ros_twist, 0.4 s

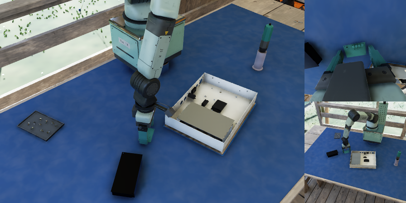R 321 -293 18, 0 0 -100, -58 81 0, 80. Camera 876 -760 830, -55 49 -68, 67 74 0

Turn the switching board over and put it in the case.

twist: {linear: {x: 0.000, y: -0.001, z: -0.016}, angular: {x: 0.00, y: 0.00, z: 0.00}}
gripper: {position: 0.040}
